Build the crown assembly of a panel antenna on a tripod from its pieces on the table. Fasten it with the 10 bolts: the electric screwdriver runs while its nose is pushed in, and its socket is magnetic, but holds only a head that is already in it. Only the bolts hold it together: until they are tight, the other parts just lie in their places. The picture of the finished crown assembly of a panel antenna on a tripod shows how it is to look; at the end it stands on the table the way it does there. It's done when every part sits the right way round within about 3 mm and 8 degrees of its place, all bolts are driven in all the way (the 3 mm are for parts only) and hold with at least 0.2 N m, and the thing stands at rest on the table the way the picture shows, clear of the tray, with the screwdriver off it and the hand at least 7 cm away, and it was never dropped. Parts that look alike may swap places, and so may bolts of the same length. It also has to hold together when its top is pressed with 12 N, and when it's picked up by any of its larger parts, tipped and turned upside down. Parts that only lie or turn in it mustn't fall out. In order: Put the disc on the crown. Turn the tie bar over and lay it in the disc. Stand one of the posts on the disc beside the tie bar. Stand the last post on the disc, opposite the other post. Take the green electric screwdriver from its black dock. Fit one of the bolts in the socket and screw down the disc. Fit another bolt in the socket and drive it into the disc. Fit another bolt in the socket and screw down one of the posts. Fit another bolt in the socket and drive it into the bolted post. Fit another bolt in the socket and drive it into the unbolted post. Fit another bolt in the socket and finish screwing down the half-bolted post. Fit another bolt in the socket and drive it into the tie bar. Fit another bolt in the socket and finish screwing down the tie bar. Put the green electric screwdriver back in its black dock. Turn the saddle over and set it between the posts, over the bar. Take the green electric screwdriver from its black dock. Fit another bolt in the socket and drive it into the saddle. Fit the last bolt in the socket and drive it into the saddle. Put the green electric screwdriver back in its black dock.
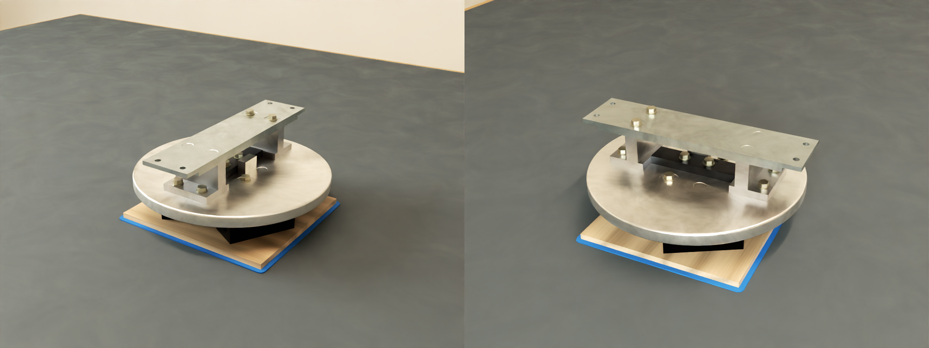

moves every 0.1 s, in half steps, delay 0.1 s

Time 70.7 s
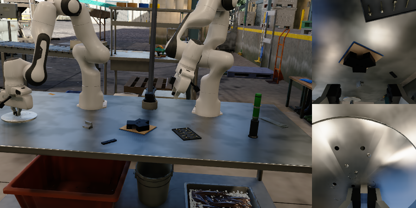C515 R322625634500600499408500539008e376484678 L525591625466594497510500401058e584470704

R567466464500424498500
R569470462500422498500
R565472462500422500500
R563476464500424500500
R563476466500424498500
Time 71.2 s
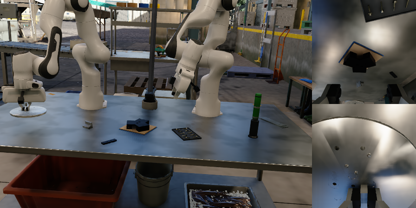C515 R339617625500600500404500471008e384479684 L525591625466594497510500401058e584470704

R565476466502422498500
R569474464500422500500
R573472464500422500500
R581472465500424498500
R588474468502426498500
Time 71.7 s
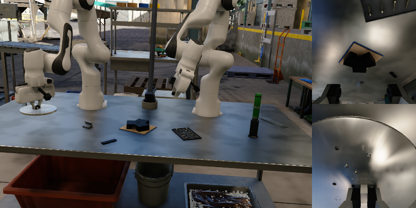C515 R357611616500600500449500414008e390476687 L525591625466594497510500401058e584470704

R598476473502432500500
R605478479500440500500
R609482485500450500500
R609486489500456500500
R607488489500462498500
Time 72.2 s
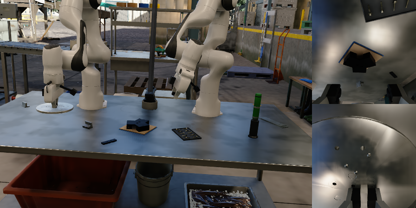C515 R383606609500600500506500400008e398474691 L525591625466594497510500401058e584470704

R607490487502466498500
R605488487502468500500
R604488491500466500500
R602490495500466500500
R606494501500468500500
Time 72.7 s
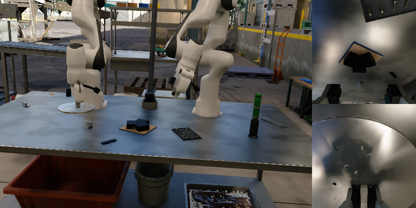C515 R411604606501600501539500408008e404474691 L525591625466594497510500401058e584470704

R609500507500470500500
R609504513500470498500
R606506517500470500500
R606506523500472500500
R607510529500474500500
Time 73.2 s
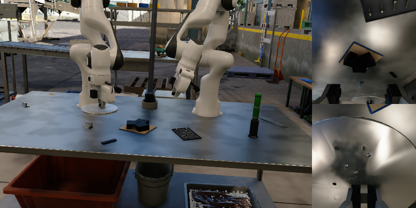C515 R440605609501600501564500423008e409475688 L525591625466594497510500401058e584470704

R607512533500474498500
R600514538500474500500
R592512538500476500500
R592516538500476500500
R593524536502478500500
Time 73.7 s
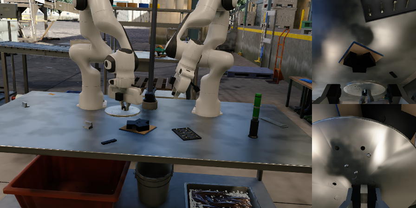C515 R467609617500600501580500440008e414478682 L525591625466594497510500401058e584470704

R579534529502480500500
R558538521500486498500
R531534511500492498500
R512524503
R500512500
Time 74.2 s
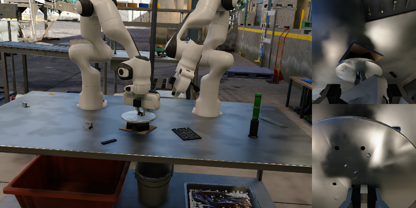C515 R485618624501600501588500453008e421484672 L525591625466594497510500401058e584470704

R498506500
hold
hold
hold
R498496498500500502500
hold
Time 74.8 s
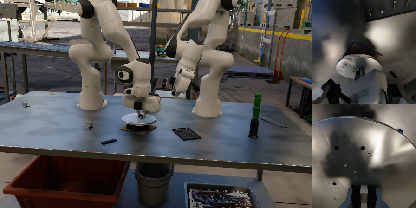C515 R485621624501600501588500453008e422486671 L525591625466594497510500401058e584470704

R500496500
hold
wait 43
R500500500498498502500
R498506500
R498508502500498500500
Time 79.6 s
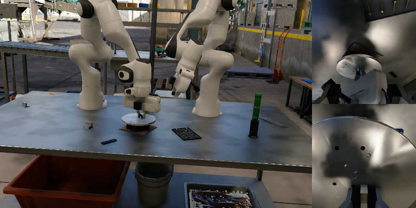C515 R485621624500600501589500454008e422486670 L525591625466594497510500401058e584470704

R496506500500498500500
R498504500
hold
R500500500
hold
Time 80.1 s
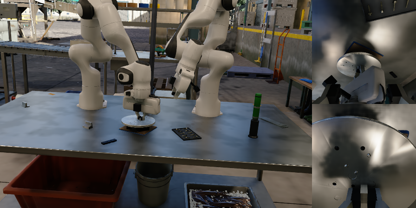C515 R485623624500600501589500455008e422487669 L525591625466594497510500401058e584470704

R500502498
hold
hold
R498504500
hold
hold
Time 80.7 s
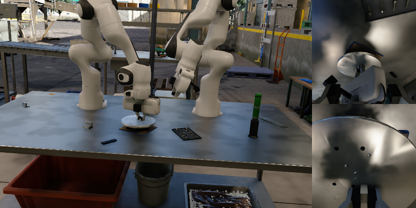C515 R485624624501600501589500455008e422487669 L525591625466594497510500401058e584470704

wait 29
R498502500
R498502498496498502500
hold
R500502500
R498502502498502500500
R498502502498504500500
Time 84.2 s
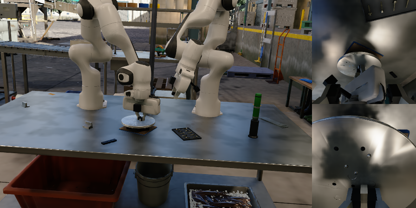C515 R485624624500600500589500455008e423487669 L525591625466594497510500401058e584470704

R496502502
hold
R494502501500498502500
R494502501500496502500
R496502498
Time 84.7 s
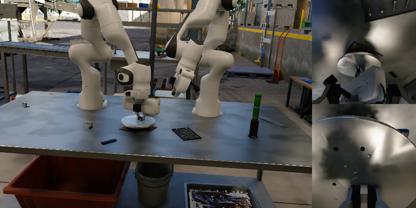C515 R485624624500600500589500455008e423487669 L525591625466594497510500401058e584470704

hold
R498502498500502500500
R498502500500504500500
hold
R496502502500500500500
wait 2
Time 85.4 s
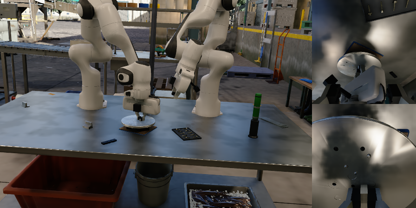C515 R484624624500600500589500455008e423487669 L525591625466594497510500401058e584470704

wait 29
R498502502498498502500
R498502502496498502500
R496500504
hold
R494502503498502502500
R492502501498504502500
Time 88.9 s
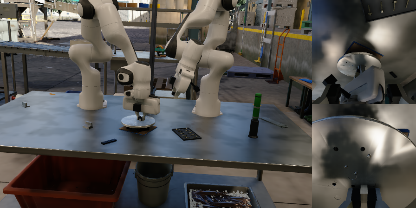C515 R484624624500600498589499455008e423487669 L525591625466594497510500401058e584470704

R494502497
R495502494
R497502494500498502500
R500502496
R500502500500498500500
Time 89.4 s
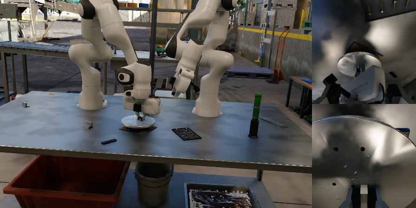C515 R485624624499600498589500454008e424487669 L525591625466594497510500401058e584470704

R500502502
R498500504500502500500
hold
R498498500
R496498498502500500500
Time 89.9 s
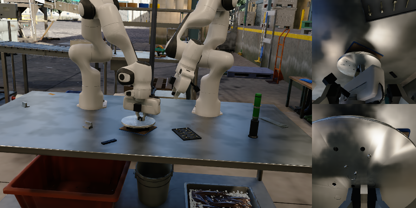C515 R485624624499600497589500454008e424487670 L525591625466594497510500401058e584470704

hold
hold
hold
hold
hold
hold
hold
hold
hold
hold
hold
hold
hold
hold
R498500498
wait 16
R498498500500498500500
R498498500498496500500
hold
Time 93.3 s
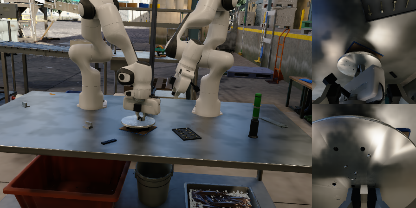C515 R485624624499600497589500454008e424487670 L525591625466594497510500401058e584470704

R498500498
R498500498500502502500
R500500498500504502500
R500498500
R500498502
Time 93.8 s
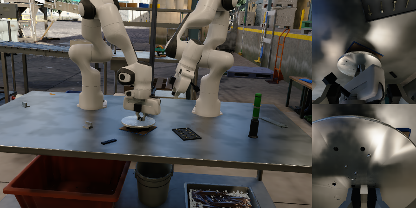C515 R485624624498600497589500454008e424487670 L525591625466594497510500401058e584470704

R500498502500498498500
R500498502500496498500
R498498502
R496498502
R496498500502500500500
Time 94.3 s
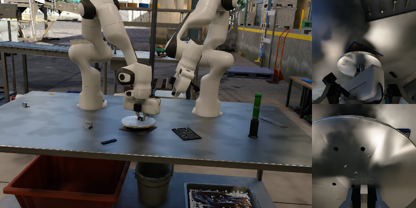C515 R485624624499600496589499455008e424487670 L525591625466594497510500401058e584470704

R496498498502502502500
R498498500
R498498500500500500500
hold
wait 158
R498502500500498500514
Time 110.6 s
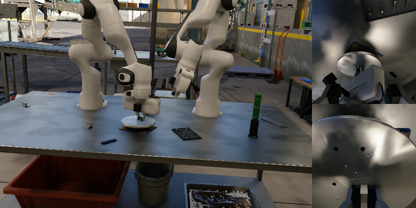C515 R485624624499600497589500454008e424487670 L525591625466594497510500401058e584470704

R498502500500498500508
hold
hold
hold
hold
R500496500
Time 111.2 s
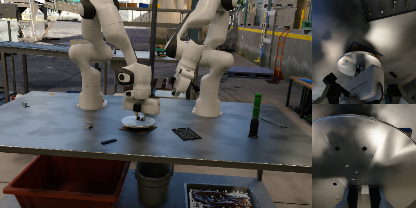C515 R484624624499600497589500455016e424487670 L525591625466594497510500401058e584470704

R500488500
R500476500500502500504
R498466498500506500500
R491458487502516500507
R473458462502538500500
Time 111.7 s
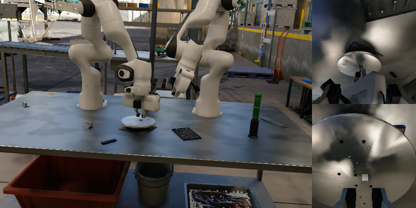C515 R484619624499600496588499452023e422484673 L525591625466594497510500401058e584470704

R457464442502558500507
R450478432502570500500
R452490430502574500507
R449498426502578502500
R447498426502578502507
